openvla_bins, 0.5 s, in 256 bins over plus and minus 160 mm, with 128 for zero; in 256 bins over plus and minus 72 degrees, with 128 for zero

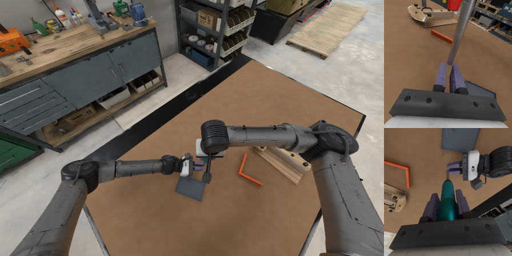R 61 107 512, -1 48 88, -100 0 -1, 34. L 46 204 676, 96 13 23, 0 86 -50, 12. Base. Head 0 60. Camera 765, 0 -50 -87

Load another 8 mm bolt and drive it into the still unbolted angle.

127 124 121 128 128 128 0 119 129 130 128 128 128 32 128 128 128 128 128
